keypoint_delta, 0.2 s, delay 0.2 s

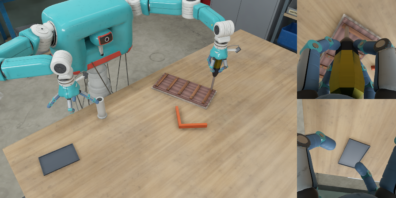R -307 724 741, 0 100 0, 12 0 -99, 46, tips 0 -30 111, 96 0 109, 0 29 111, -96 0 109. L 333 742 1026, 1 100 -1, 72 -1 -70, 29, tips 0 24 121, 22 0 122, 0 -19 120, -20 0 121. Base. Camera 903, 0 68 73, 100 0 0

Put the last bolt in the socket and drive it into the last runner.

R501500500t500500500i500500500m500500500r500500500 L500507500488500511509500491t500499499i494503498m498503499r505503498
